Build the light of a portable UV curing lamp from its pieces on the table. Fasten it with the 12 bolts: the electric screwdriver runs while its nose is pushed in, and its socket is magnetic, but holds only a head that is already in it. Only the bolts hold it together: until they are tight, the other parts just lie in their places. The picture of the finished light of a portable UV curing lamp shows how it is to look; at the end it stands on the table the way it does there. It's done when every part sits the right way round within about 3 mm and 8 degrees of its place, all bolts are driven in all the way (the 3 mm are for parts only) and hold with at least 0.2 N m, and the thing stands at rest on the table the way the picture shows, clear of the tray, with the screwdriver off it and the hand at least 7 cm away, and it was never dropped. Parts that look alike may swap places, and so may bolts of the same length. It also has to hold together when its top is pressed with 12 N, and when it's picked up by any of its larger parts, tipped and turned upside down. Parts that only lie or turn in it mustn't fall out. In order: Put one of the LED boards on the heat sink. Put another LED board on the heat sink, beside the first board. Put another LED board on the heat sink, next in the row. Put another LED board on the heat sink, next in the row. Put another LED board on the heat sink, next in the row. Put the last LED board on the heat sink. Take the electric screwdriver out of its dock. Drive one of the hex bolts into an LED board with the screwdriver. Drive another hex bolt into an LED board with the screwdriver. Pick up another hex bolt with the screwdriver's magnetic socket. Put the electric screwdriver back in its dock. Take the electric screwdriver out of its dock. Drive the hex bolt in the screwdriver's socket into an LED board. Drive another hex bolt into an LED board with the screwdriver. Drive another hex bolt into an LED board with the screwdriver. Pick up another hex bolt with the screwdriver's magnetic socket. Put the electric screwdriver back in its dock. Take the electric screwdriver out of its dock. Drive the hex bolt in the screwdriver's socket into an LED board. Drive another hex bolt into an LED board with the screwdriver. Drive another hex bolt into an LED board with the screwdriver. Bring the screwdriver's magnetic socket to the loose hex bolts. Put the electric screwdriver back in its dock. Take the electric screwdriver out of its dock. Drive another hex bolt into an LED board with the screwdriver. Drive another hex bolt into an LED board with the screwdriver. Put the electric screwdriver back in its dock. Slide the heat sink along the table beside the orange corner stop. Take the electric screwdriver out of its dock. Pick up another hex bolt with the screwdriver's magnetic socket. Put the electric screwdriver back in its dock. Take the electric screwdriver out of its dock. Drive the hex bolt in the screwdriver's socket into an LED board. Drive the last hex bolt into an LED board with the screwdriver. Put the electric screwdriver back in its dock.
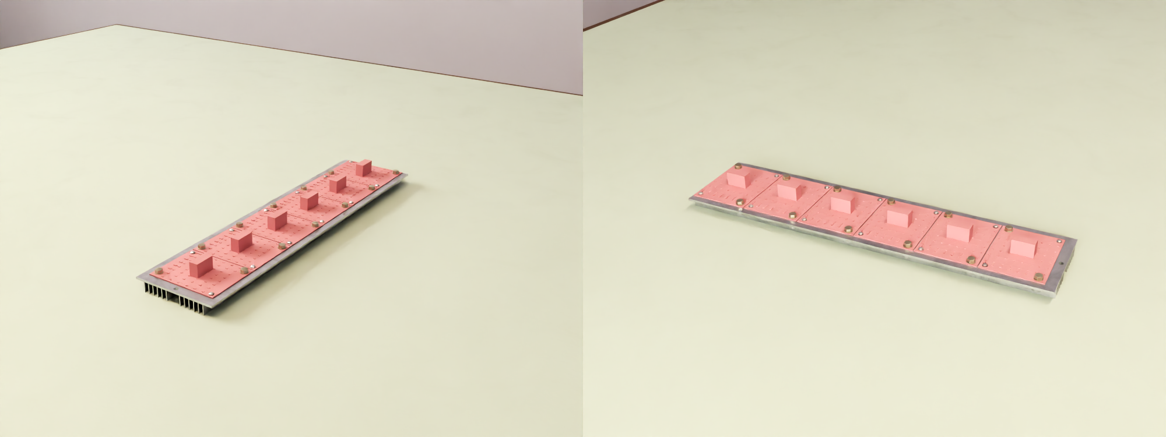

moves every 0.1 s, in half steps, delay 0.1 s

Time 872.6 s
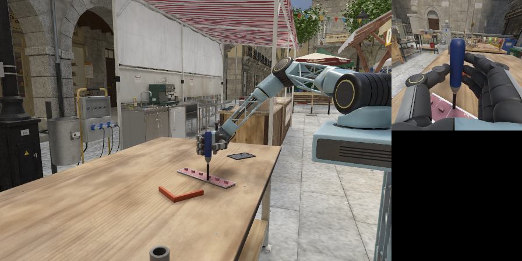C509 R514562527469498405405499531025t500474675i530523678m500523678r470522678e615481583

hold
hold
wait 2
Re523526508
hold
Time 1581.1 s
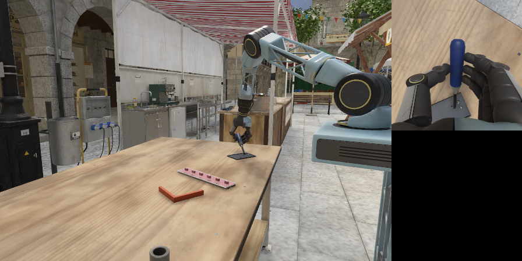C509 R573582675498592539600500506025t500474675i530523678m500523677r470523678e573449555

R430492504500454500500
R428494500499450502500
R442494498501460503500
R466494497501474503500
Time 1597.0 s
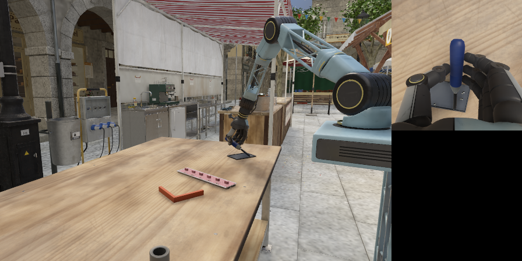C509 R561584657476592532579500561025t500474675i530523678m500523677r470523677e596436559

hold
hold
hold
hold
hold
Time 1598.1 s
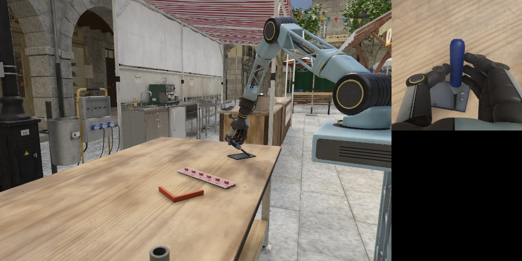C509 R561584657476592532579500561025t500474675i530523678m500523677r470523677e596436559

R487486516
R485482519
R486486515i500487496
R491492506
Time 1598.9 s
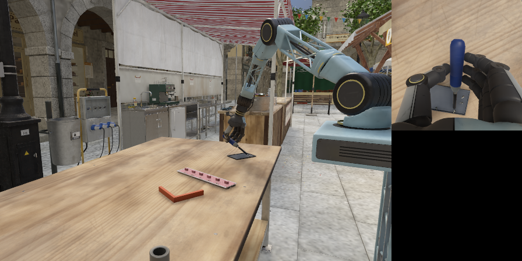C509 R557581661476592532580500561025t500474675i530523678m500523677r470523677e592437558

hold
hold
hold
hold
hold
hold
Rm500488496
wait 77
Rt500524490
hold
hold
hold
hold
hold
hold
hold
hold
hold
hold
hold
hold
hold
hold
hold
hold
hold
hold
hold
hold
hold
hold
hold
hold
hold
hold
hold
hold
hold
hold
hold
hold
hold
hold
hold
hold
hold
hold
hold
hold
hold
hold
hold
hold
hold
hold
hold
hold
hold
hold
hold
hold
hold
hold
hold
hold
hold
hold
hold
hold
R502498501500502500500
R509496504500506500500
R523496513500516500500
R539494521500526500500
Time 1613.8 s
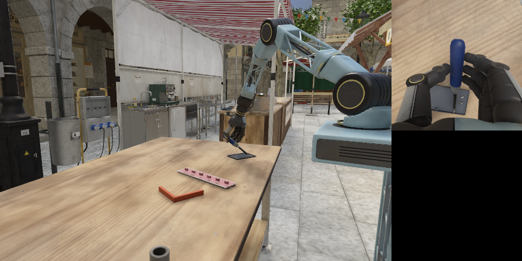C509 R559581662477592533582500558025t500474675i530523678m500523677r470523677e592437558

R552496527500538500500
R564496530500548500500
R568496528499554497500
R571496523499556497500
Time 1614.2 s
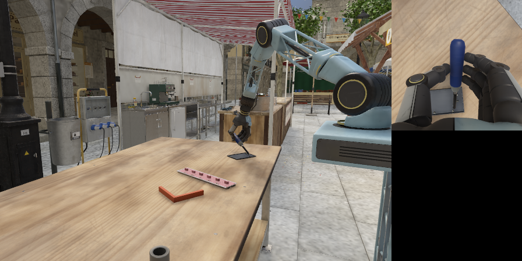C509 R571580668487592538595501530025t500474675i530523678m500523677r470523678e587439557

R571498513501556498500
R573500505501556498500
R571498501501556498500
R570500498499554497500
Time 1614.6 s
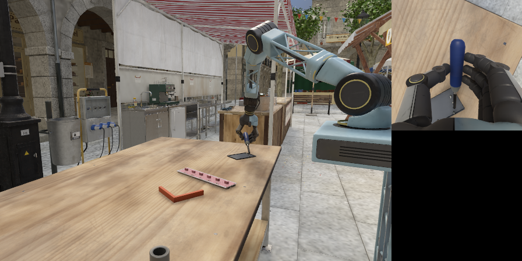C509 R587580671503592540599501489025t500474675i530523678m500523677r470523678e575445553

R572498492499554497500
R566498486499550497500
R550498482499540497500
R533500486499528497500
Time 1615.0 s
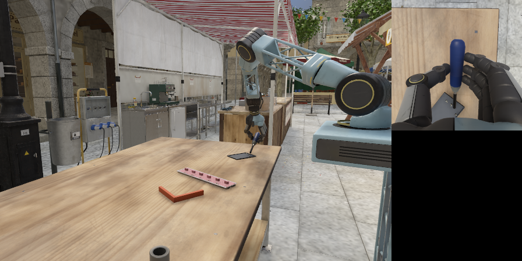C509 R601580669518592535588501453025t500474675i530523678m500523677r470523678e565453551

R519502493501516498500
R508502496
R504500498499502497500
hold
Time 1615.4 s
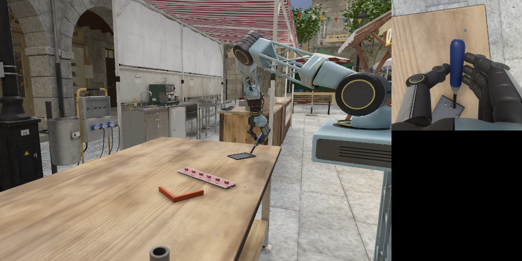C509 R605580668522591534583501445025t500474675i530523678m500523677r470523678e561457550

R498498499
hold
hold
R500498500499500502500
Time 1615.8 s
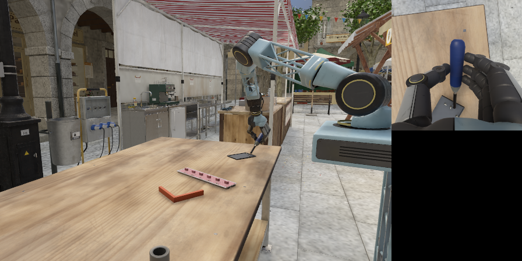C509 R605580668523591534583500444025t500474675i530523678m500523677r470523678e560458550

hold
hold
hold
hold
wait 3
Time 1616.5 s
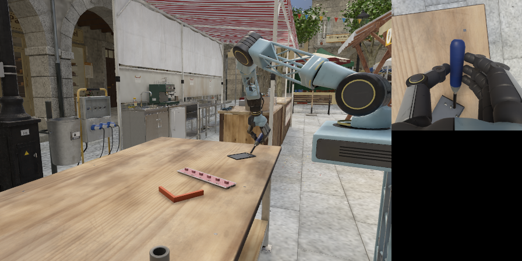C509 R605580668522592533583500444025t500474675i530523678m500523677r470523678e561457550

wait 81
R499498497
R497502493500502500500
R498504489
R497508486501504498500
R494506491
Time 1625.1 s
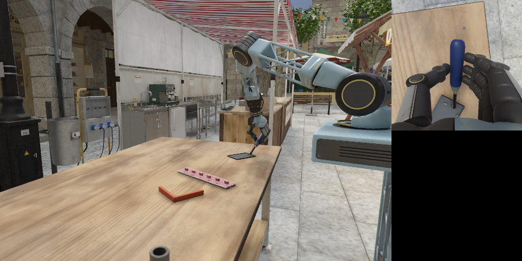C509 R605581666523592533582500443025t500474675i530523678m500523677r470523678e560458550

R488504500500502500500
R487502506
R487500508
R487498508i500486495
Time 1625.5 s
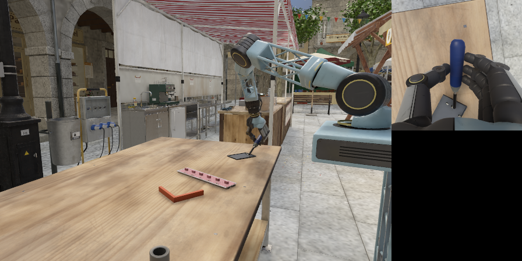C509 R602583667524591533581500442025t500474675i530523678m500523677r470523677e558460549

R491498506
R495498504
R498496503
R497492508502496501500
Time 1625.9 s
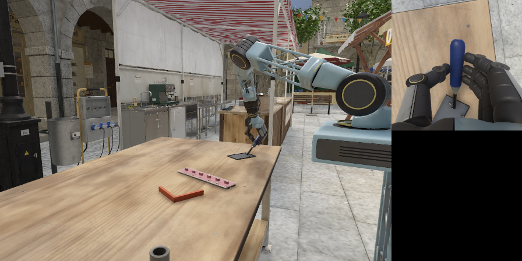C509 R601583668524591533581500442025t500474675i530523678m500523677r470523677e557461549

R490490515502488501500
R476490522500476500500
R454496527500462500500
R439498531500452500500
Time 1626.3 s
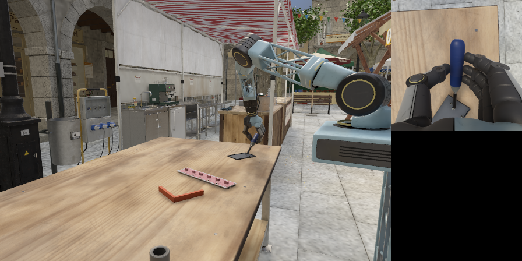C509 R597581672519591536588500453025t500474675i530523678m500523677r470523678e560459550

R431498529500446500500
R428498522499446502500e545474520
R427496517501446503500
R427494509501446503500
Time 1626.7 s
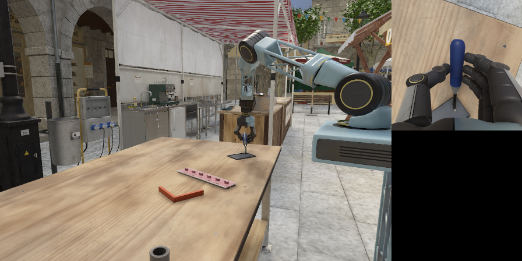C509 R581582678505591540600499490025t500474675i530523678m500523677r470523678e568454554

R430492502501446503500
R430490494499446502500
R431492488499446502500
R442494486501454503500
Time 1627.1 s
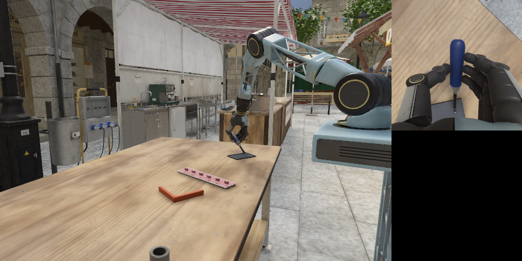C509 R566581678489591539595499530025t500474675i530523678m500523677r470523678e577449558

R464496489501470503500
R481496492499484502500
R492498497499492502500
R498498499
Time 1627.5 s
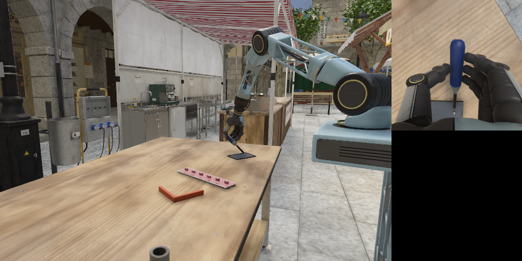C509 R558581676481591536588499548025t500474675i530523678m500523677r470523678e584447560

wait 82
Rr500485494
hold
Ri500487496m500489497
hold
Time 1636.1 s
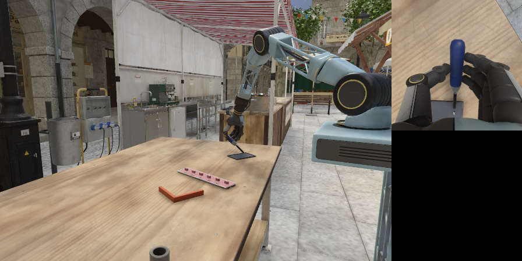C509 R558581676480591536587500549025t500474675i530523678m500523677r470523677e585447561

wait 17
Rr500486495
R501498498m500488496
R507498497498502499500
R512498496498506499500
R519498493498510499500
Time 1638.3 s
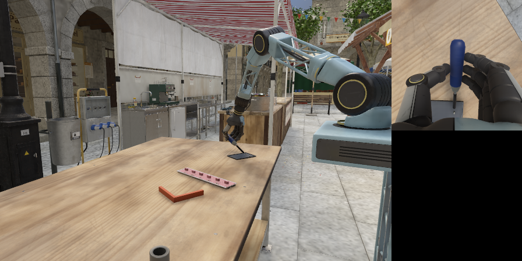C509 R559581676480591536588500548025t500474675i530523678m500523678r470523677e585447560

R520500492498510499500
R515506491
R511512490500502500500
R508508491
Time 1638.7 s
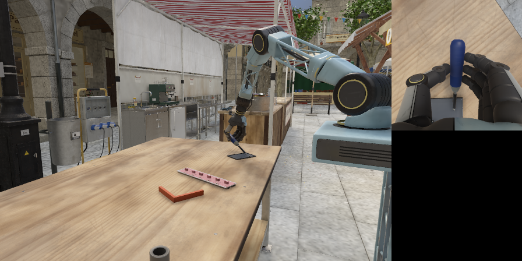C509 R563582674483592536590500543025t500474675i530523678m500523678r470523677e584446560

R507500490
R505498489
R504500491
R503498488
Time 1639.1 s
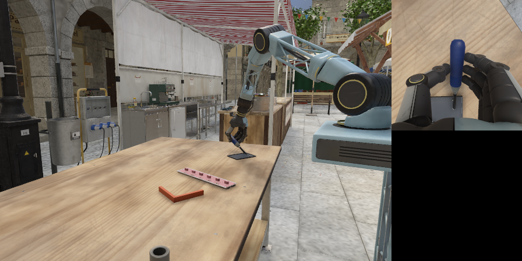C509 R564583672483592536590500543025t500474675i530523678m500523678r470523677e585445560

R504498486
R505498484
R508500484i500486495
R508498484
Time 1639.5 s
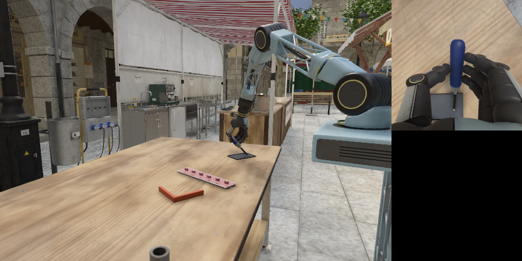C509 R565583670483592536590500543025t500474675i530523678m500523678r470523677e586443559

R508498484
R507498486
R507498486
R505496484
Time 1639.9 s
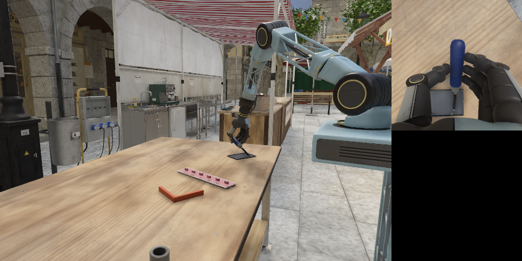C509 R567583666483592536591500543025t500474675i530523678m500523678r470523677e587440558

R505496484
R504498486
R505500489
R503500492
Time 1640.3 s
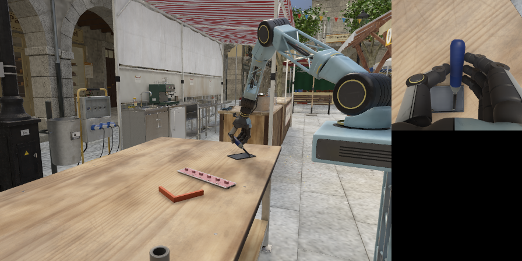C509 R568583663483592536590500543025t500474675i530523678m500523678r470523677e589438557

R503500495
R503500495
R503502495
R504502493
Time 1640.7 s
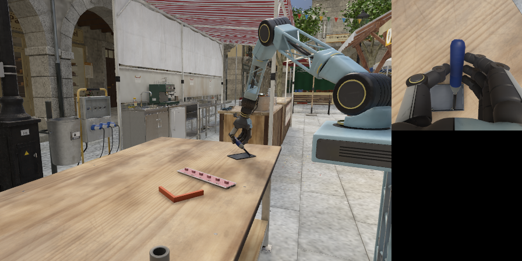C509 R568583662483592536590500543025t500474675i530523678m500523678r470523677e590437557

R505504492
R504504491
hold
hold
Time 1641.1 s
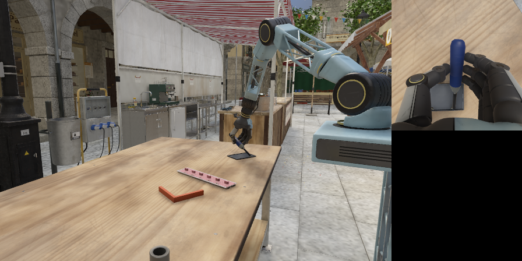C509 R569584662483592536590500543025t500474675i530523678m500523677r470523677e590437557

hold
hold
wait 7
R502502497
R500498500
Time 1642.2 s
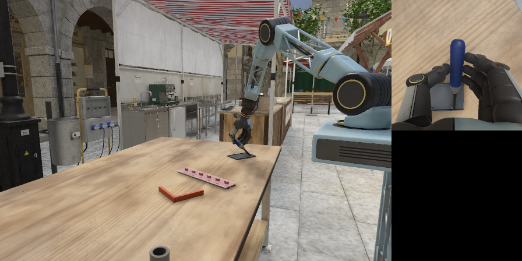C509 R569584661483592536590500543025t500474675i530523678m500523677r470523677e590437557

R497494505
R495490511
R491486521
R490484522
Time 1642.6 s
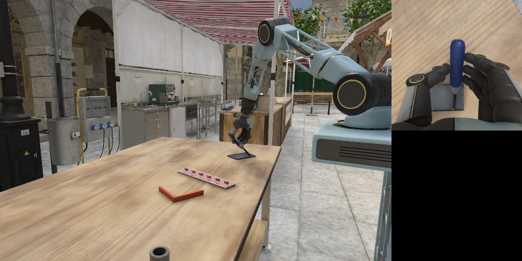C509 R568583663483592536590500543025t500474675i530523678m500523677r470523677e589438557

R491486513
R496490507
hold
hold
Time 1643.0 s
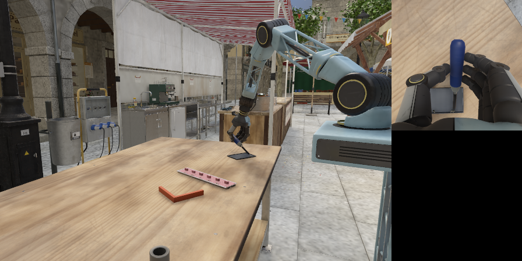C509 R566580666483592536590500543025t500474675i530523678m500523677r470523677e587439557

hold
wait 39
Rr500487496
hold
hold
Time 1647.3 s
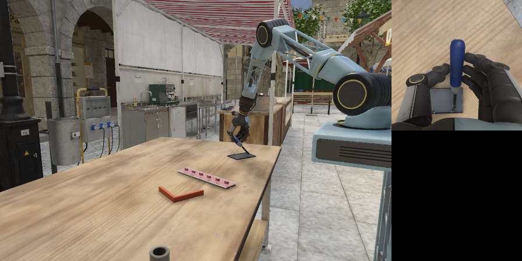C509 R566580666483592536590500543025t500474675i530523678m500523678r470523678e587439557

Rr500486495
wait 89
R498498499
R487498494500496500500
R473498487500490500500
R454496475500482500500
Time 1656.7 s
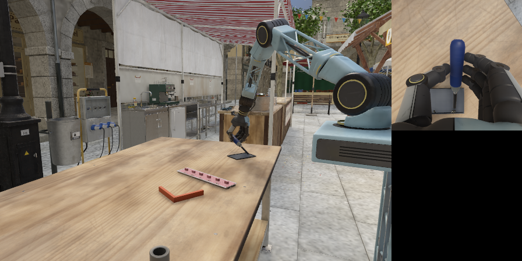C509 R565581666482592536590500545025t500474675i530523678m500523678r470523678e587439557

R434496459500474500500
R421494448500466500500
R418496443498458499500
R425498443498458499500
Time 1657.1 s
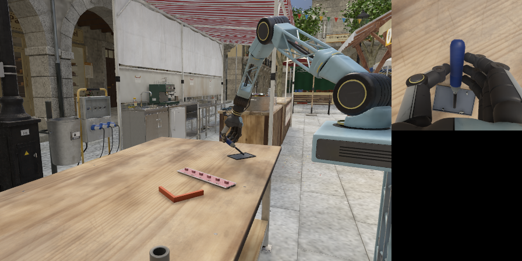C509 R550580657475592531578499563025t500474675i530523678m500523678r470523678e587436555

R434500444499462502500
R445500452499470502500
R462500468499480502500
R473500480499490502500
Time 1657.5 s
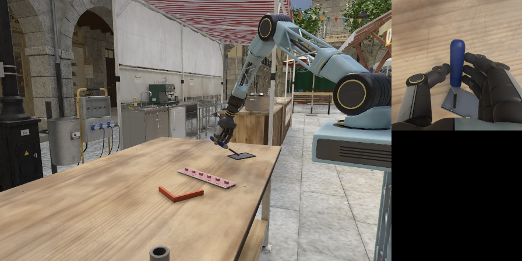C509 R536580646468592524560499580025t500474675i530523678m500523678r470523678e589434554

R489500491500496500500i500487496
R495498497
R498498499
hold
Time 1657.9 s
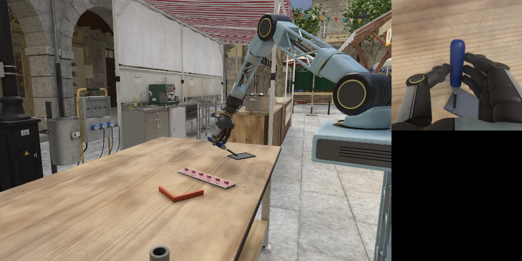C509 R534581644468592523557499582025t500474675i530523678m500523678r470523678e588434554

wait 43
Rr500485495
hold
hold
hold
hold
hold
hold
hold
hold
hold
hold
hold
hold
hold
hold
hold
hold
hold
hold
hold
hold
hold
hold
hold
hold
hold
hold
hold
hold
R503498499
R507498500500502500500
R513498499498504499500
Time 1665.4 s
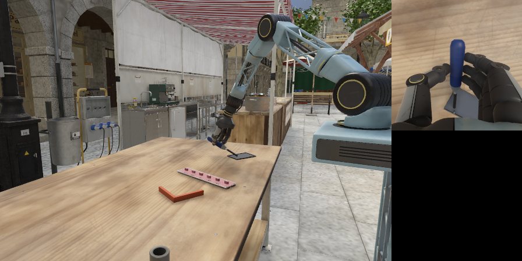C509 R534581644468592523557499582025t500474675i530523678m500523678r470523678e588434554

R517500497498506499500
R517504497498506499500
R512508496500504500500
R508508496500502500500
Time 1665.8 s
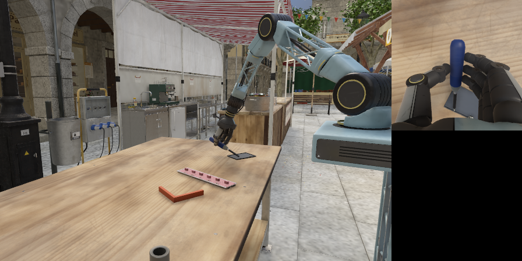C509 R537582644469592524560500580025t500474675i530523678m500523678r470523678e589434554

R508506496
R509502497
R508502496
R505502496
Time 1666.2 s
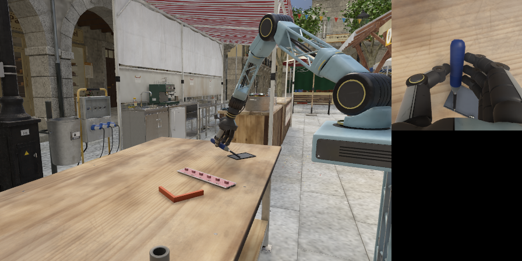C509 R539583643469592524561500579025t500474675i530523678m500523678r470523678e590434555

R505502496
R507502497
R507502497r500486495
R505502496
